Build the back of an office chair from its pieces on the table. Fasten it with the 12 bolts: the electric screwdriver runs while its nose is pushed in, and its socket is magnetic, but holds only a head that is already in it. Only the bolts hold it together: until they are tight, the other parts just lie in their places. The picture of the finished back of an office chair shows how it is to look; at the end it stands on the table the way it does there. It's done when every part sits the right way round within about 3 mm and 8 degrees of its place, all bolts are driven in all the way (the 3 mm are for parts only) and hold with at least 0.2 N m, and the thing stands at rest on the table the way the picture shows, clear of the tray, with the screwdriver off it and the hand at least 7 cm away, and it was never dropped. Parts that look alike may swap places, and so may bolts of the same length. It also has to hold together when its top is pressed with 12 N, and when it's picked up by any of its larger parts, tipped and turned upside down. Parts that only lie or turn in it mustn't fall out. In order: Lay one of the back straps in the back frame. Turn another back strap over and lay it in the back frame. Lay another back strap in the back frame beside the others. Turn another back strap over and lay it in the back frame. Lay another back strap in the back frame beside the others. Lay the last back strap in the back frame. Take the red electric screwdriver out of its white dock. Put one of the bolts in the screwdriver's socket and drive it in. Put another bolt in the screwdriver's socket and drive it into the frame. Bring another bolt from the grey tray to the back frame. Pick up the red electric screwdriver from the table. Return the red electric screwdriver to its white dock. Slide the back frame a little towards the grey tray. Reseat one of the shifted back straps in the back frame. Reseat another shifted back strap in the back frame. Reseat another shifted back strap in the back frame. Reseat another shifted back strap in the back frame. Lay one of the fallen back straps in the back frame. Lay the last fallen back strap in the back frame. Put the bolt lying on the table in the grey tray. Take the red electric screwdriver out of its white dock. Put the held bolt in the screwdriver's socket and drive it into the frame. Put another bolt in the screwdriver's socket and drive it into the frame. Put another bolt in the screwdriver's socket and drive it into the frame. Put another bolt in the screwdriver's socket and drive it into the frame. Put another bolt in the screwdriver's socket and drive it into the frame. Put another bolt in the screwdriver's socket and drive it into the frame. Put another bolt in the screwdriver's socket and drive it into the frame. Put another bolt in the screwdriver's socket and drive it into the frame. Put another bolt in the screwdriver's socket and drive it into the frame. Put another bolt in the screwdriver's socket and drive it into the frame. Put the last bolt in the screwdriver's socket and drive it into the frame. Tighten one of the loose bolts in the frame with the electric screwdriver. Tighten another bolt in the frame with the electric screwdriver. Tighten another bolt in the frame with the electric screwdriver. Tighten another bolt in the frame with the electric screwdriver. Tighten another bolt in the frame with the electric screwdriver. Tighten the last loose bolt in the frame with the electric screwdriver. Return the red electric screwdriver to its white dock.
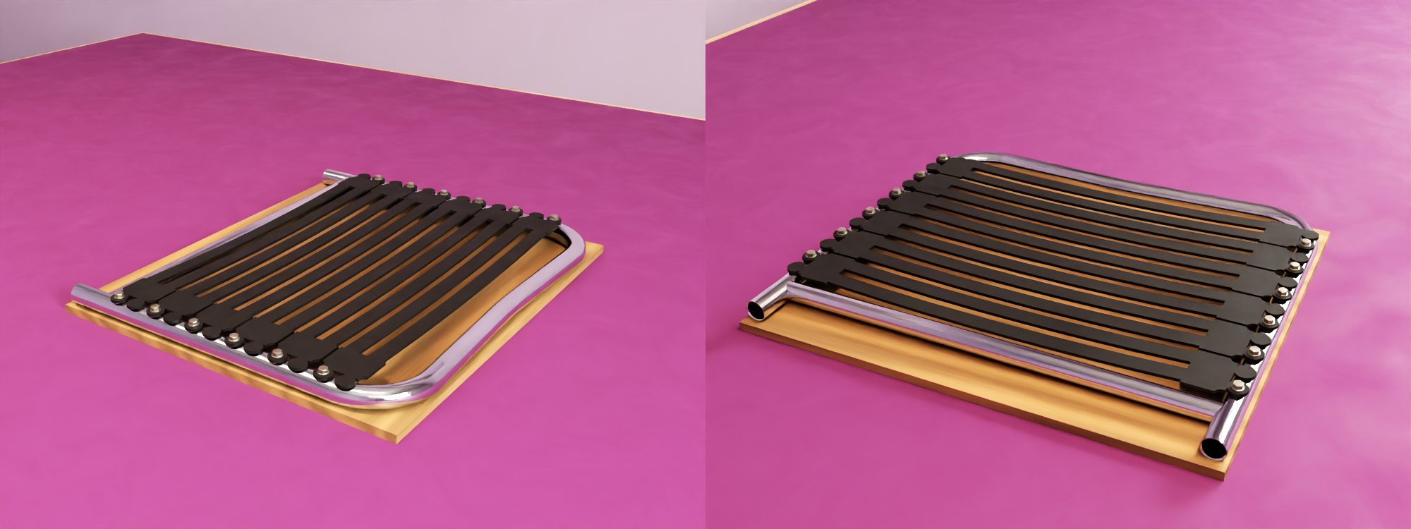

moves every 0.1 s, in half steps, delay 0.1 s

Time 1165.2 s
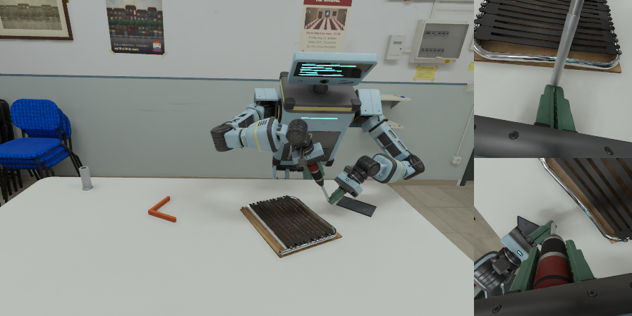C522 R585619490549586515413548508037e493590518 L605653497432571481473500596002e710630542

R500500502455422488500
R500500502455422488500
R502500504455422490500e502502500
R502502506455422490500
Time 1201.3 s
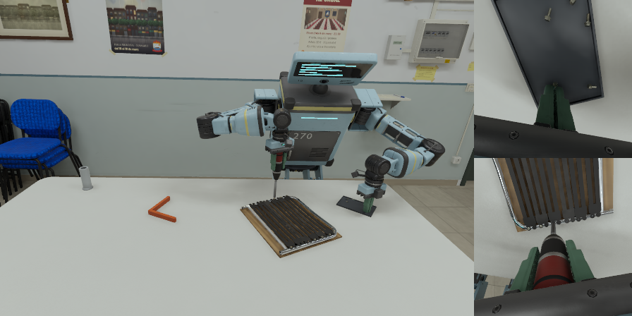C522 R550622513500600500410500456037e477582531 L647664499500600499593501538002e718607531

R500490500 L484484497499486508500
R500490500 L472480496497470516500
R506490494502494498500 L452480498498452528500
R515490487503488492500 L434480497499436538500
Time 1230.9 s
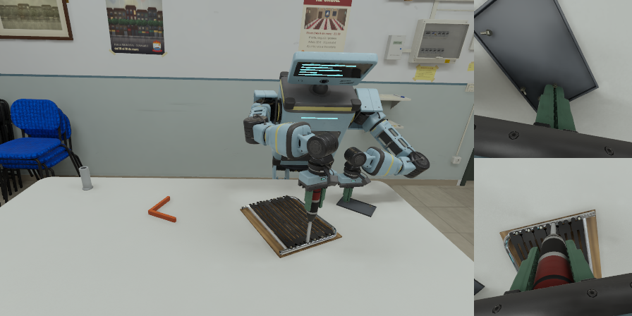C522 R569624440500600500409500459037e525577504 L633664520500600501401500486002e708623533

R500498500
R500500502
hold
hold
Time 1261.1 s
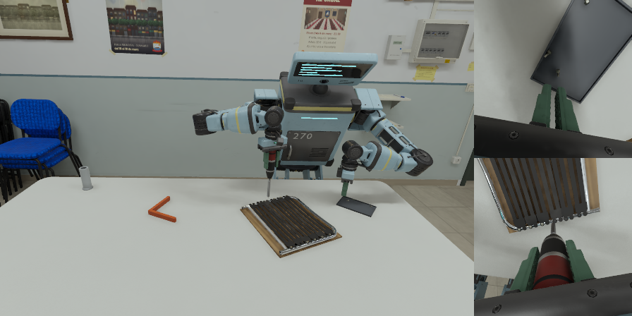C522 R542619510501600501409501459037e471580537 L630657523499600500463500407008e706618527

hold
hold
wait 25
L502504498500498500500
L506510496500494500500
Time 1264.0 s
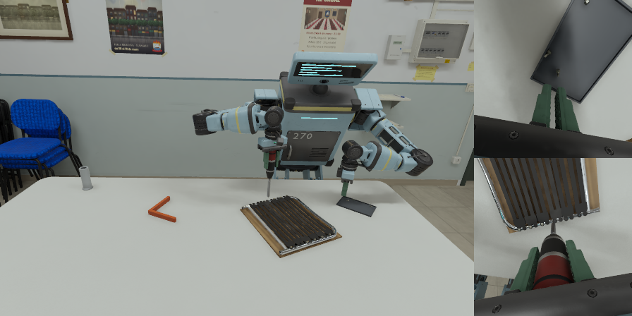C522 R542619510501600501409501459037e471580537 L630657523499600500463500407008e706618527

L507516493502492502500
L507520491502490502500
L507520493500492500500
L506520496500494500500
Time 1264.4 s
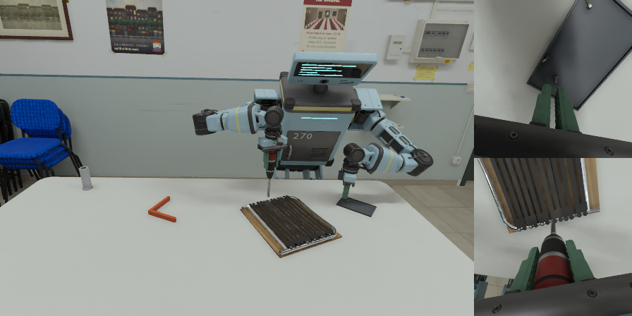C522 R542619510501600501409501459037e471580537 L631661522498600501469501405008e707619529

L504514498
L502508500
L500504500
hold
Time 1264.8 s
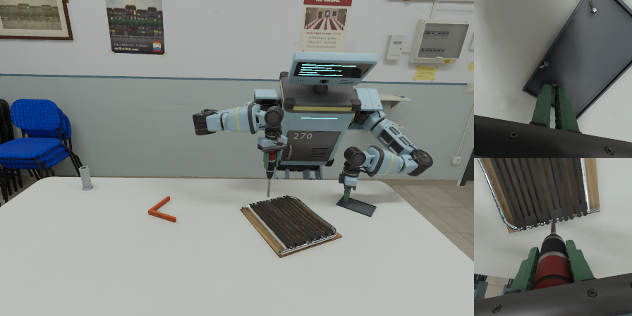C522 R542619510501600501409501459037e471580537 L632664521498600501471501404008e709620531

hold
hold
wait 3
L500502500500500500497
hold
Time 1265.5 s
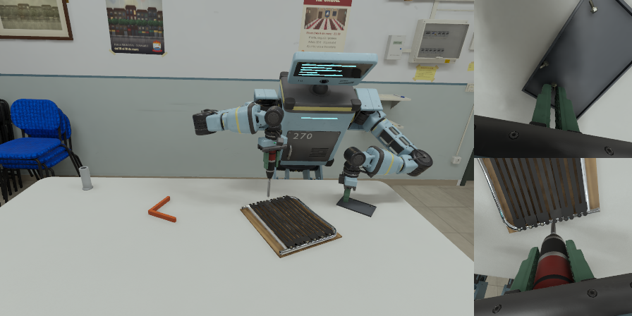C522 R542619510501600501409501459037e471580537 L632664521498600501471501404008e708620531

hold
L500502500500500500497
L500500500
hold
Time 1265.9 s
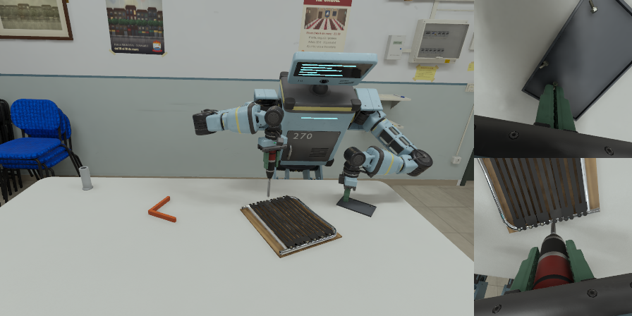C522 R542619510501600501409501459037e471580537 L632664521499600501471501404002e708620531

L500502500500500500505
hold
hold
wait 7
Le493530519
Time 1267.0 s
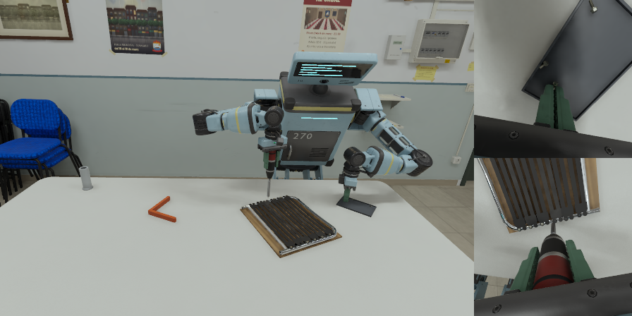C522 R542619510501600501409501459037e471580537 L632664521499600501471501404002e708620531

hold
hold
hold
hold
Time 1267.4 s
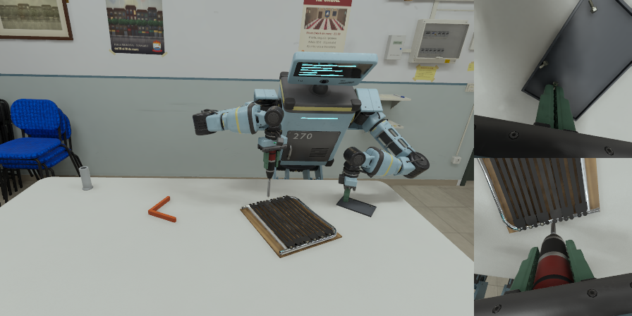C522 R542619510501600501409501459037e471581537 L632664521499600501471501404002e707624533

hold
hold
hold
hold
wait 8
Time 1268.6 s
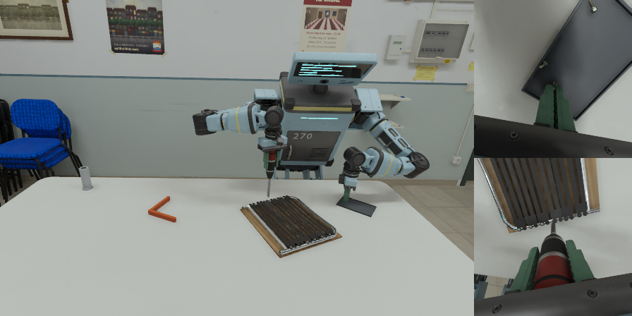C522 R542619510501600501409501459037e471581537 L632664521499600501471501404002e707624533

hold
R500498498
R498502496
R495506492
R497508492
R498506494
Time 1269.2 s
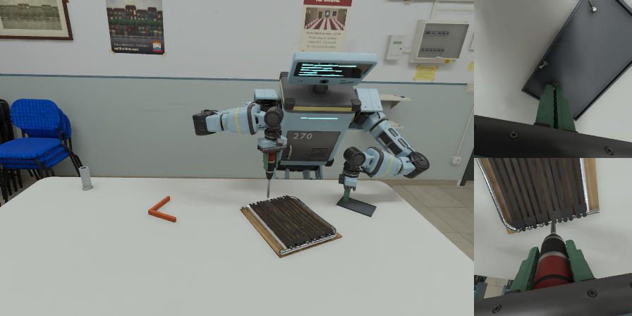C522 R541620509501600501409501459037e471581537 L632664521499600501471501404002e707624533

R500504498
R500502500
R500500500
hold
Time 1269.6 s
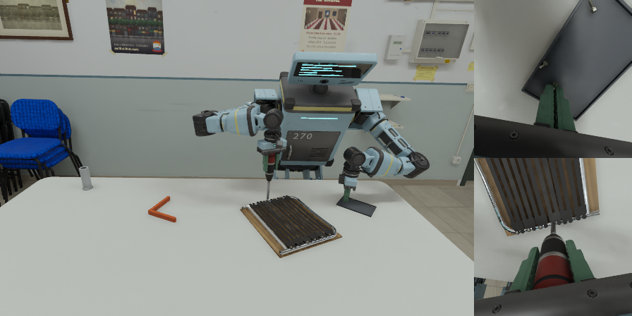C522 R541621508501600501409501459037e471582537 L632664521499600501471501404002e707624533

hold
hold
hold
hold
hold
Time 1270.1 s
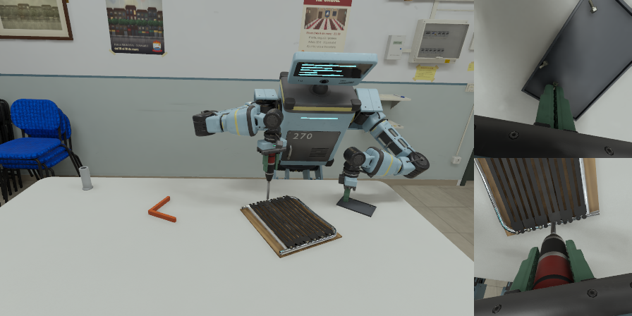C522 R541621508501600501409501459037e471582537 L632664521499600501471501404002e707624533

hold
R498498500
hold
R498498502
hold
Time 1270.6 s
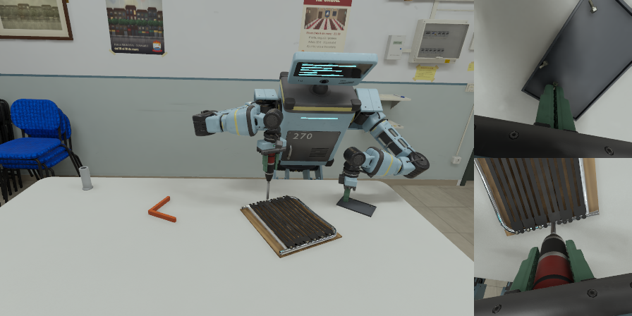C522 R541621508501600501409501459037e471582538 L632664521499600501471501404002e707624533

hold
R500500500
R502500498
R502500498
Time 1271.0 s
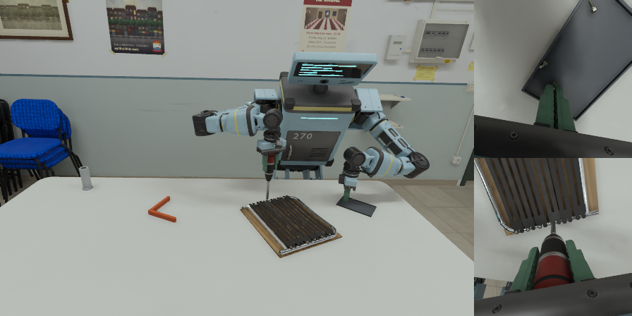C522 R541622509501600501409501459037e471582538 L632664521499600501471501404002e707624533

hold
hold
hold
hold
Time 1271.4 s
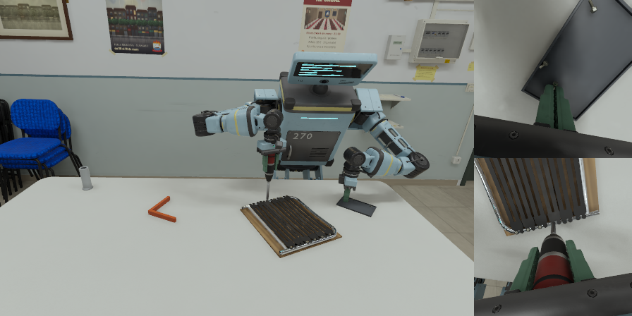C522 R541622508500600501409501459037e471582538 L632664521499600501471501404002e707624533

hold
hold
hold
R502498500
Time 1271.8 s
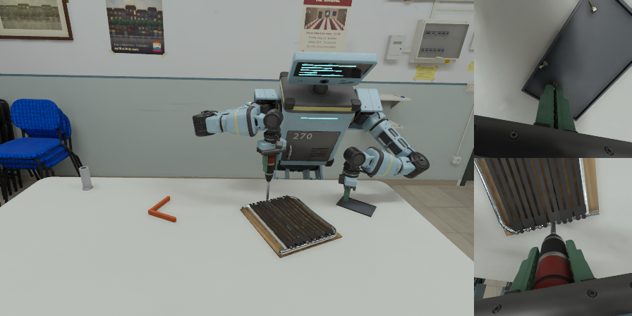C522 R541622508500600501409501459037e471582537 L632664521499600501471501404002e707624533

R506498502
R506500502
R502502500
R500502500
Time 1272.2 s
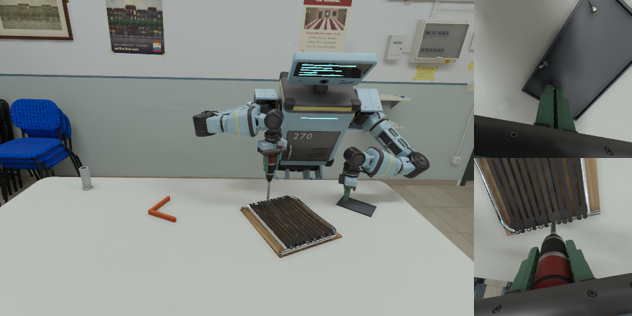C522 R542622509500600501409501459037e472582537 L632664521499600501471501404002e707624533

R502502500498500500500
R502502500
R500504498
R500504498
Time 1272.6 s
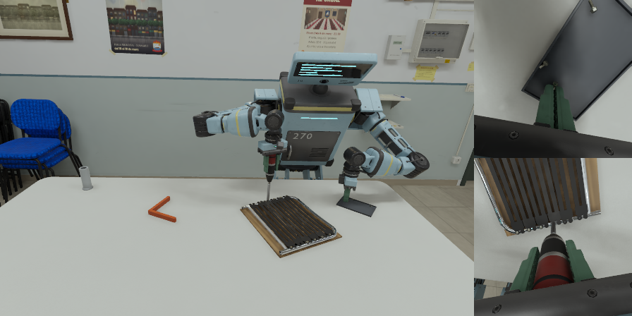C522 R542623509500600501409500459037e472582537 L632664521499600501471500404002e707624533

hold
hold
hold
hold
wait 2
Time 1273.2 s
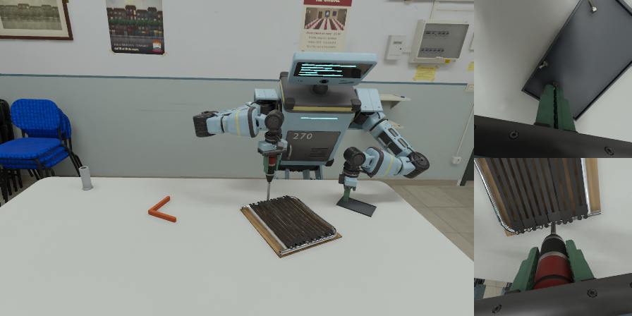C522 R542623509500600501409500459037e472582537 L632664521499600501471500404002e707624533

R500502500
R500500502
R500500504
R502500504
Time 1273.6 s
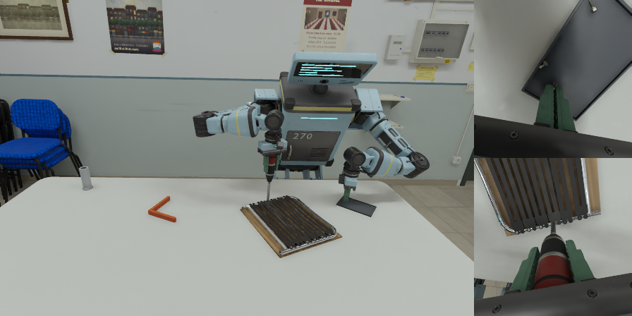C522 R542623509500600501409500459037e472582537 L632664521499600501471501404002e707624533

hold
R500498502
R500498500
R500496498
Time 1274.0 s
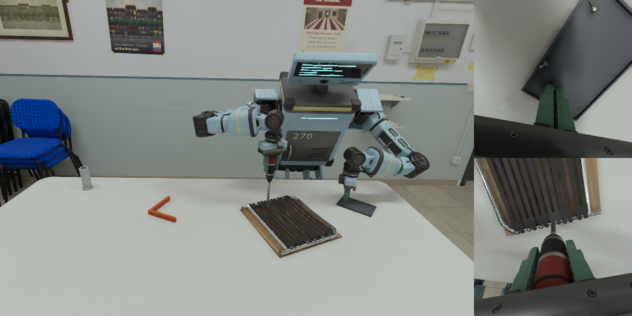C522 R542623509500600500409500459037e472582537 L632664521499600501471501404002e707624533

R500498498
hold
hold
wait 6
R498500500
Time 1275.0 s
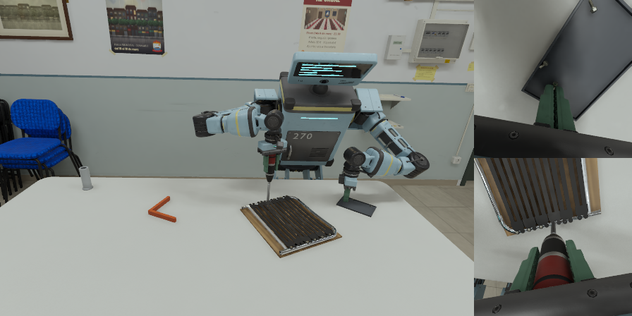C522 R542623509500600500409500459037e471582537 L632664521499600501471501404002e707624533

hold
hold
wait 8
R500502498
R500506500
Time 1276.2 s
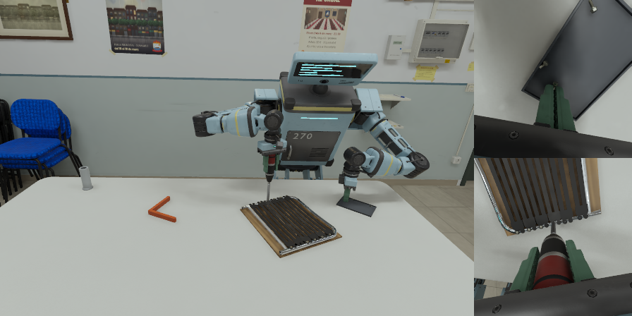C522 R542623509501600500409501459037e471582538 L632664521499600501471501404002e707624533

R500508500
hold
R500506500
hold
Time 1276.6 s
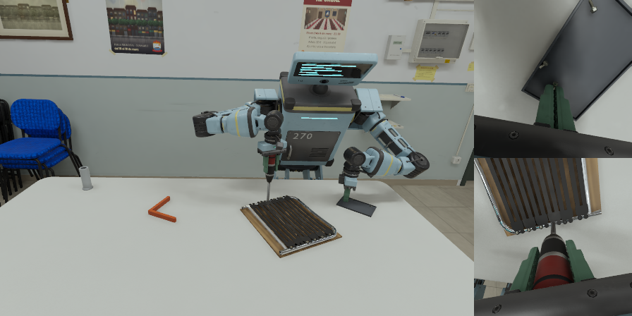C522 R542623509500600500409501459037e471583537 L632664521499600501471500404002e707624533

R500506502
R500506500
R500506500
hold
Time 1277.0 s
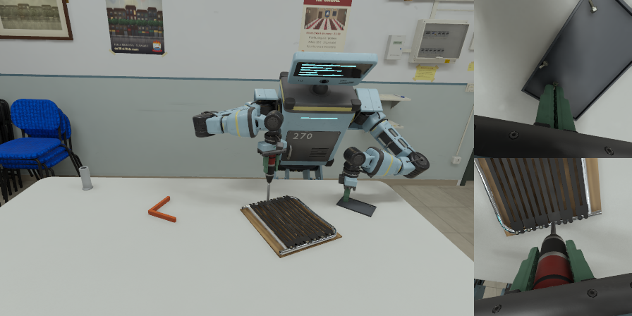C522 R542623509500600500409500459037e471583537 L632664521499600501471500404002e707624533

R500506500
hold
hold
hold
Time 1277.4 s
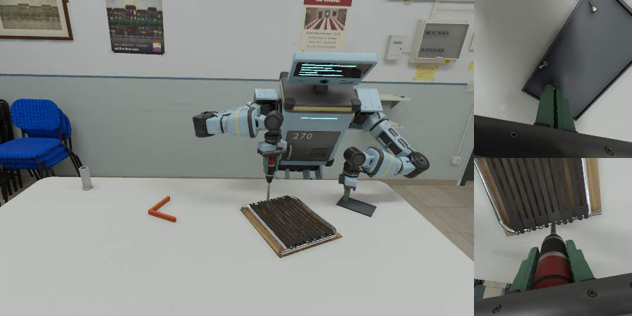C522 R542624509500600500409500459037e471583537 L632664521499600501471500404002e707624533

hold
R500506500
hold
R500508502
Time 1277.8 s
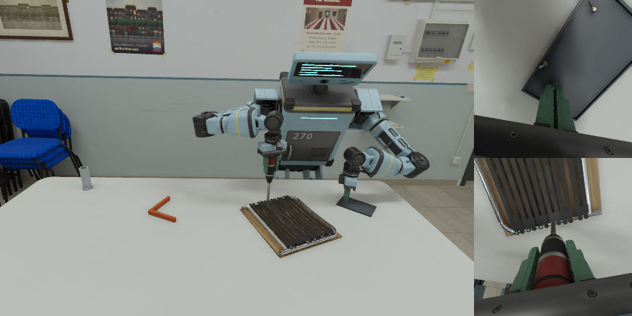C522 R542624509500600500409500459037e471583537 L632664521499600501471500404002e707624533

hold
hold
R498506500
hold
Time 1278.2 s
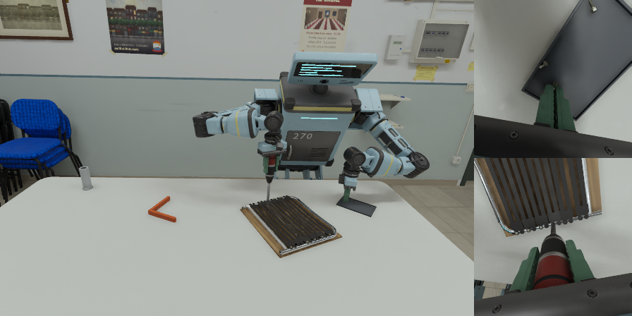C522 R542624509500600500409500459037e471583538 L632664521499600501471500404002e707624533

R500506498
hold
hold
hold
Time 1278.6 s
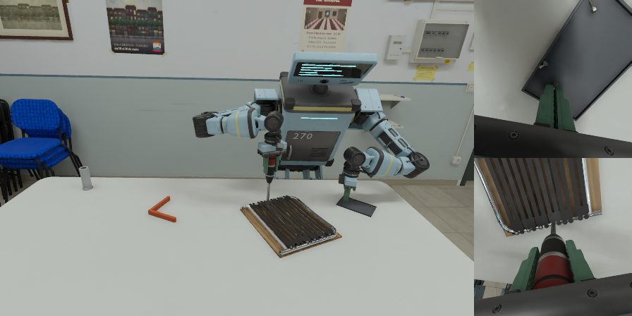C522 R542624509500600501409501459037e471583537 L632664521499600501471500404002e707624533

R500506500
R500508500
hold
hold
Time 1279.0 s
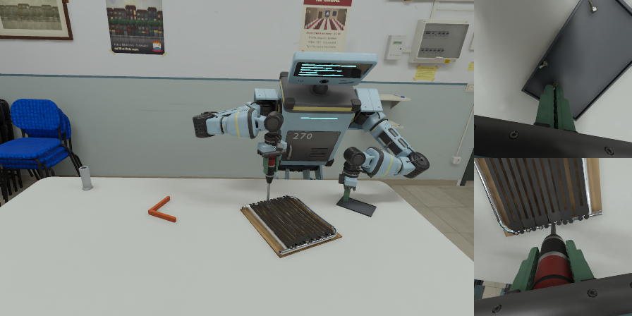C522 R542624509500600500409501458037e471583537 L632664521499600501471500404002e707624533

hold
hold
hold
hold
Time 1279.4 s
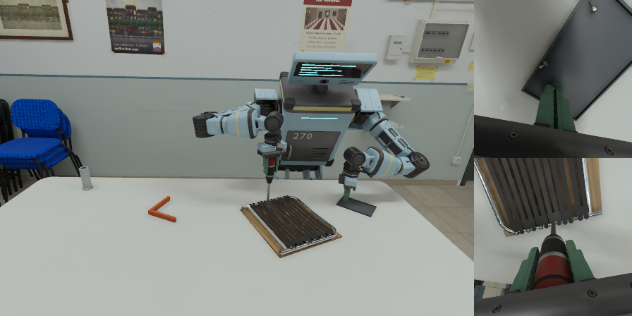C522 R542624509500600500409501459037e471583537 L632664521499600501471500404002e707624533

hold
hold
hold
hold
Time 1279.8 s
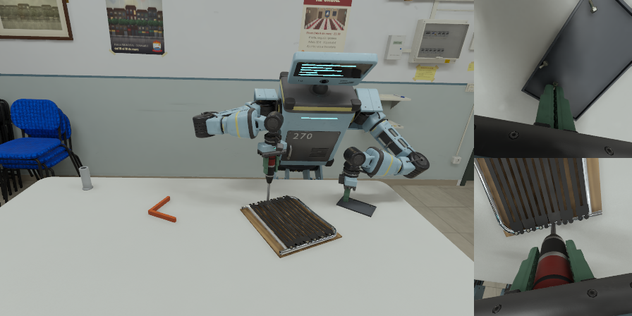C522 R542624509500600500409501459037e471583537 L632664521499600501471500404002e707624533

hold
R500504500
R498500500
R498496500
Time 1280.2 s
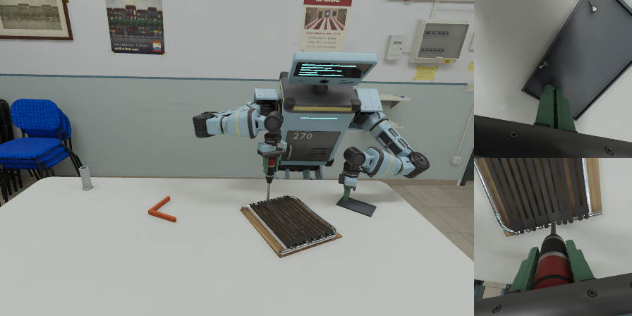C522 R542624509500600500409501459037e471583537 L632664521499600501471500404002e707624533

R498498500500496500500
R500500500500494502500
R500498500500494502500
R500496500
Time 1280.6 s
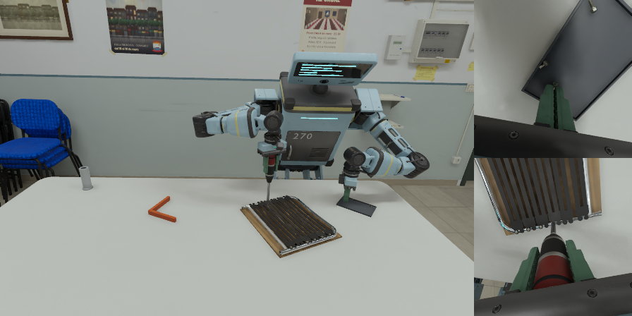C522 R542624509501600500410501456037e471583538 L632664521499600501471501404002e707624533

R498490498
R498486498e500488498
hold
hold
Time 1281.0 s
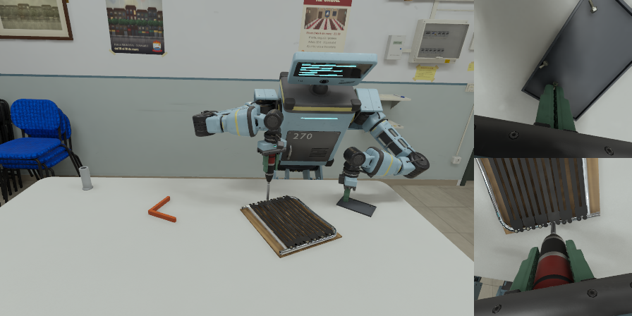C522 R541622509500600500410500456037e471582537 L632664521499600501471501404002e707624533

hold
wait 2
R502496500 L500498500500500500490
R502492502 L500494500500502502500
R502490502 L496486498498510504500
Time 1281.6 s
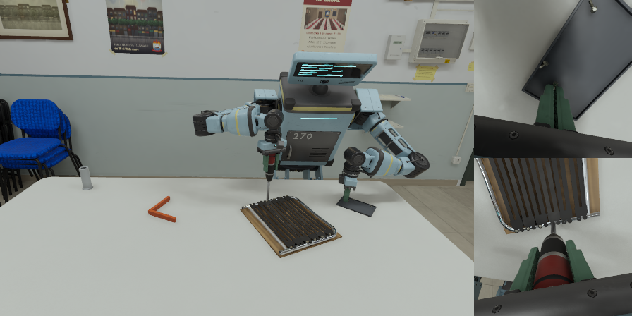C522 R542622509500600500410500456037e471581537 L632664521499600501471501404002e707624533

R500490502 L491480493496522506500
R504490498502502498500 L485480487495540510500
R509490493502508496500 L476484480491560517500
R521490488503516492500 L470486476488574521500
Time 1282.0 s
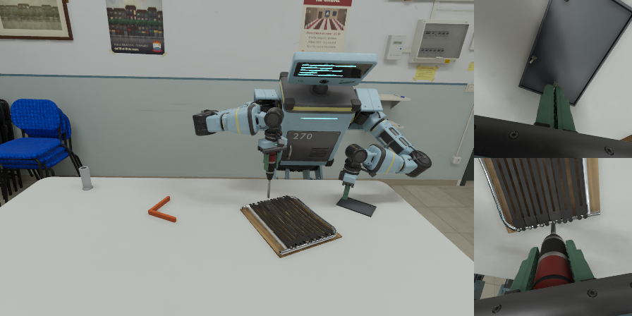C522 R542620509501600501410502457037e472581537 L629660519492600499449495414002e708621532

R536488479505524486500 L468488474480584522500
R548484472509534481500 L466490473474590522500e520476500
R558482467512542479500 L466492471470590522500
R565482465514546477500 L466492473466588521500
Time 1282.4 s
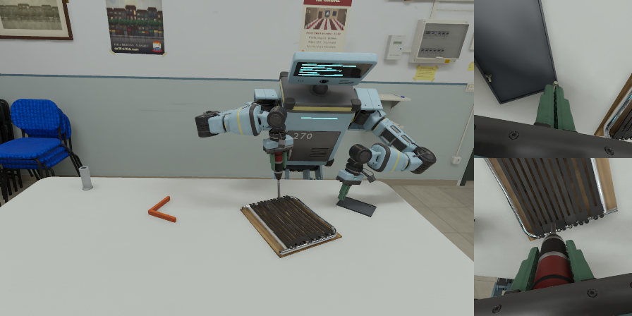C522 R551617504513599505403514478037e475581533 L622657513473596494411473464002e711617531

R570482466516546477500 L466494473459586519500
R569480464518546476500 L464492473455584518500e514484501
R567480465522546478500 L464490473451582518500
R566484467522542480500 L466490473447580516500
